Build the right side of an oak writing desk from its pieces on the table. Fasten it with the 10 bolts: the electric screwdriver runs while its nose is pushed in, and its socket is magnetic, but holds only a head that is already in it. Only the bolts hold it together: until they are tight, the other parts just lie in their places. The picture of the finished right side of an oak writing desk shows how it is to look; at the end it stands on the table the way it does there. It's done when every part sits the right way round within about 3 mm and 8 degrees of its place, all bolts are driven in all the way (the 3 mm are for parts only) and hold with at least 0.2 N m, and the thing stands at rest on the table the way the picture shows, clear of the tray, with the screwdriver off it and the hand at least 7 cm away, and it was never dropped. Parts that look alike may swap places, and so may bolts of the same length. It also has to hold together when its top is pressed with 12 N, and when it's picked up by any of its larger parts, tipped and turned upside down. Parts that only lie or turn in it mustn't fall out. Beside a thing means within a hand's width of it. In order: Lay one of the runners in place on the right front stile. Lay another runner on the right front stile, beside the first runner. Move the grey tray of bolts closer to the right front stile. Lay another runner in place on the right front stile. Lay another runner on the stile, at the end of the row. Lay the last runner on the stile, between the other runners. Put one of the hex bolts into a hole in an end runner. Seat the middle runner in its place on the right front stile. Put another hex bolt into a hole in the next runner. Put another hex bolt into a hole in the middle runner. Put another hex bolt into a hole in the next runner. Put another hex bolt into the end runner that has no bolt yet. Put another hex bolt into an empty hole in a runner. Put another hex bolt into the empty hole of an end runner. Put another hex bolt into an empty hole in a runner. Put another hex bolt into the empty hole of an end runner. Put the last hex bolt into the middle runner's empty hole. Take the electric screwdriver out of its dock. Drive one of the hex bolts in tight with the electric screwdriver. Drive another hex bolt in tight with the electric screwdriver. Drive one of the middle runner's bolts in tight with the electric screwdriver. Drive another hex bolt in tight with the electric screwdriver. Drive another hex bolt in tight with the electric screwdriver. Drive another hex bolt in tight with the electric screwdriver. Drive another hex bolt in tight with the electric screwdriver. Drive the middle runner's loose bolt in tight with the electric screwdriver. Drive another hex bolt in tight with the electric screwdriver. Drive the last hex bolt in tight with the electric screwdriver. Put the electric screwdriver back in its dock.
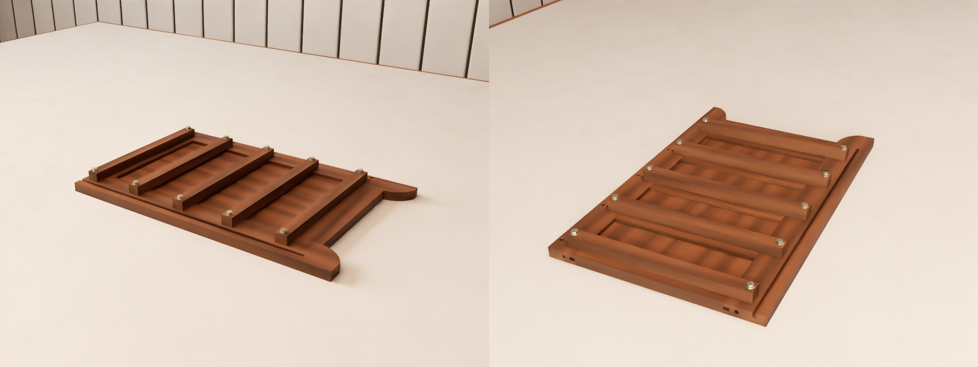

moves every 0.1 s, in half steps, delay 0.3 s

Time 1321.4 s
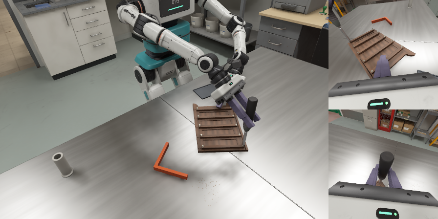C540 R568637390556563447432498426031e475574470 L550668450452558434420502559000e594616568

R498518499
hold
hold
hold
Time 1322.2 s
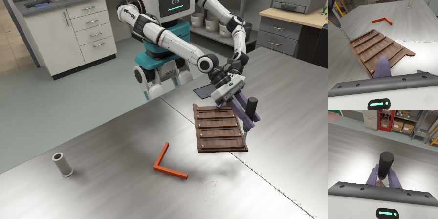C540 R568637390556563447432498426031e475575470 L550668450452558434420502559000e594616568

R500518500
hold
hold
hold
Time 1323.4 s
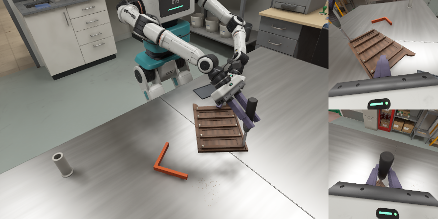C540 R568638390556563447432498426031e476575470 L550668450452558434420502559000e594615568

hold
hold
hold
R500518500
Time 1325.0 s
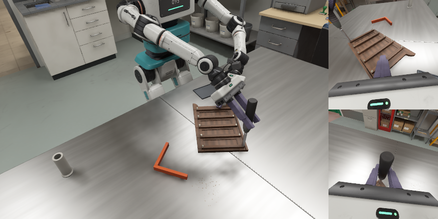C540 R568638390557563447433498426031e475575470 L550668450452558434420502560000e594616568

hold
hold
hold
hold
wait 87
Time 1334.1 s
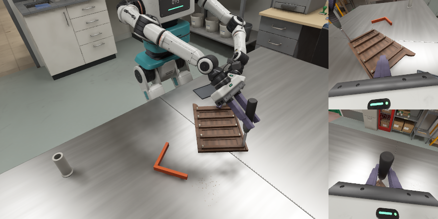C540 R568638390556563447432498426031e476575470 L550668450452558434420502560000e594616568

R498508499
R497494501
R497482501
R497468501
R487458494
R468468483
R451484472
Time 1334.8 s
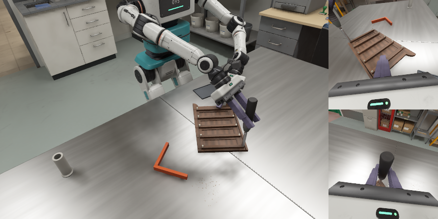C540 R568637390556563447432498426031e475574470 L550668450452557434420502560000e594615568

R439494469
R433500468
R429500466
R431502464
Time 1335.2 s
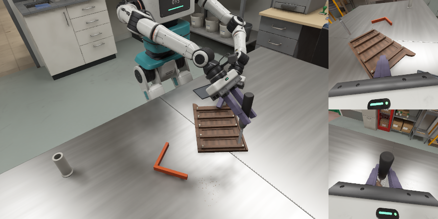C540 R561630387555564447432498426031e469570468 L550668450452558434420502560000e594615568

R432502462
R431502464
R429502466
R437500477
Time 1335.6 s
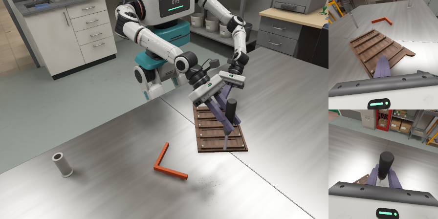C540 R544630379556564447432498426031e454572465 L550668450452558434420502560000e594615568

R446500500
R467498527
R492498551
R509500562
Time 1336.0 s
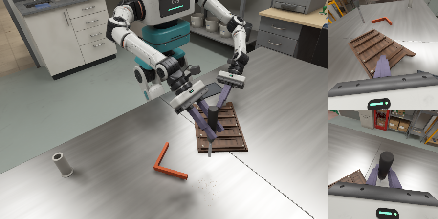C540 R529630373556564447432498426031e444572464 L550668450452558434420502560000e594615568

R511502558e475474506
R508508545
R506516532e483510501
R505518519
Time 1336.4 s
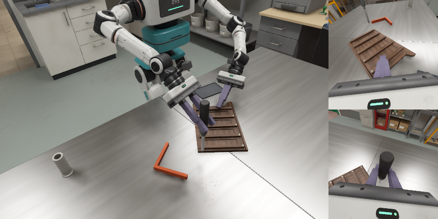C540 R527630383556564447432498426031e437566465 L550668450452557434420502560000e594615568

R502518508e494520499
R503512502
R501508498
hold
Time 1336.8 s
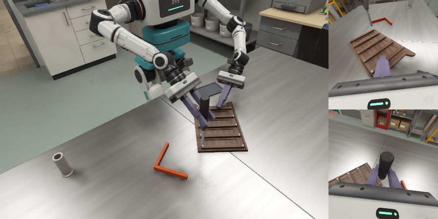C540 R528632390555564447432498426031e434566466 L550668450452557434420502559000e594616568

hold
hold
hold
hold
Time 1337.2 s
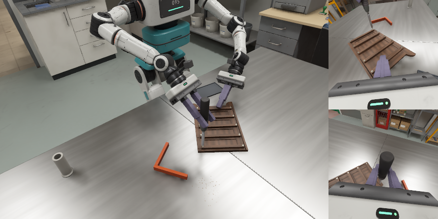C540 R528634391556564447432498426031e433568466 L550668450452558434420502560000e594616568

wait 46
R501502498
R501504498
R500506500
R500506500
R498506499
hold
hold
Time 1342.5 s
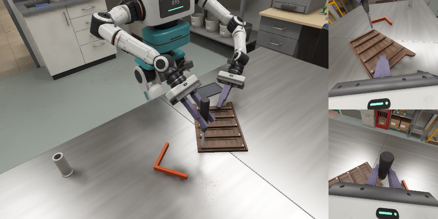C540 R528635391556564447432498426031e434569466 L550668450452557434420502560000e594616568

hold
hold
hold
hold
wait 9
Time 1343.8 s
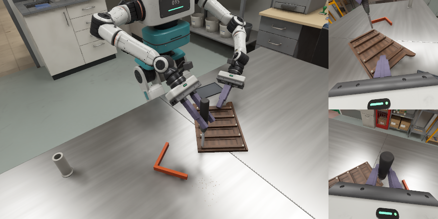C540 R528635391556564447432498426031e433569466 L550668450452557434420502560000e594616568

hold
hold
hold
hold
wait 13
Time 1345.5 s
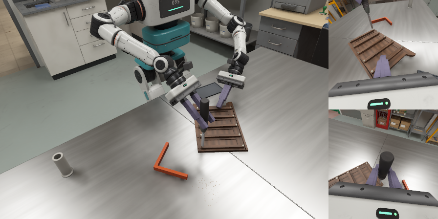C540 R528635391556564447432498426031e433569466 L550668450452557434420502560000e594616568

hold
hold
hold
hold
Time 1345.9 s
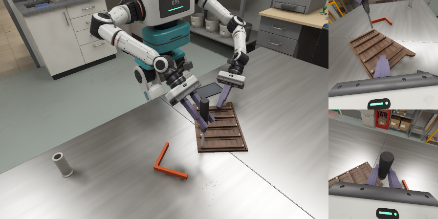C540 R528635391556564447432498426031e433569466 L550668450452557434420502560000e594616568

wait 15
R500502500
R500506500
R500508500
R498508499
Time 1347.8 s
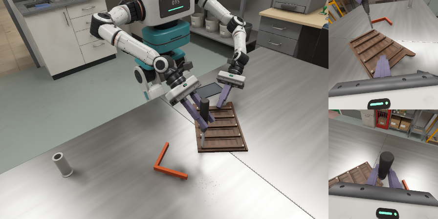C540 R528635391556564447432498426031e433569466 L550668450452557434420502560000e594616568

R498510499
R497510501
R497512501
R498514499
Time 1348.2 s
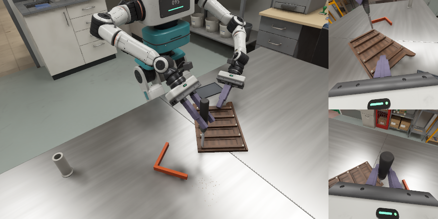C540 R528636391556564447432498426031e433569466 L550668450452558434420502560000e594616568

R498514499
R498516499
R498518499
hold
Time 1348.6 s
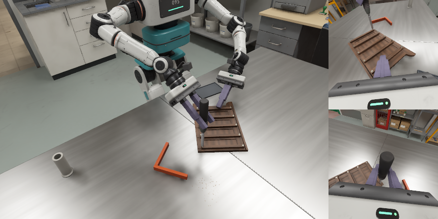C540 R528636391556564447432498426031e433569466 L550668450452558434420502560000e594616568

hold
R498516499
hold
hold
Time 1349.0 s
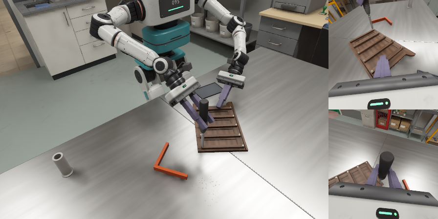C540 R528637391556563447432498426031e433570466 L550668450452558434420502560000e594616568

R500516500
hold
hold
R498516499
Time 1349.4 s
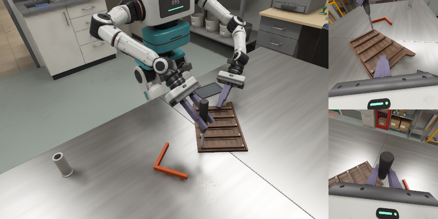C540 R528637391556563447432498426031e433570466 L550668450452558434420502560000e594616568

hold
R498516499
hold
R498516499
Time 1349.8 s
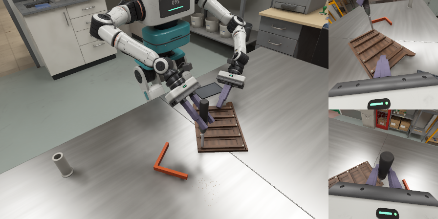C540 R528637391556563447433498426031e433570465 L550668450452558434420502560000e594616568

hold
R498516499
hold
R498516499
